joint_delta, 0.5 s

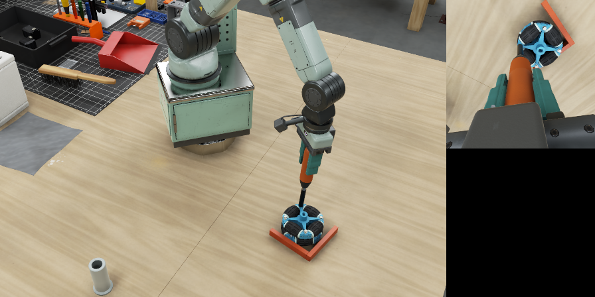R joints -24 34 2 107 -4 40 -62, 418 165 209, -1 -4 -100, 100 2 -1, 33. Camera 1254 -290 1082, -72 20 -66, 27 96 0

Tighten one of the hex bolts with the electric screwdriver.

R500501500501500497501490
